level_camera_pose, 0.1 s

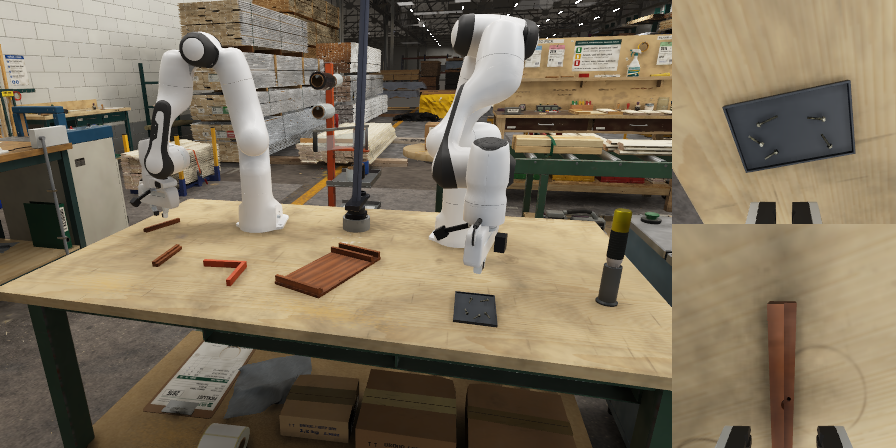R -672 485 1640, 0 100 0, -83 0 56, 40. L 321 420 957, 0 100 0, 47 0 88, 10. Camera 538, -1 31 95, 100 2 0
R332621660500600500417500556040 L580605489500600500547500588010

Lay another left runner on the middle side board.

R332626660499600500417500556040
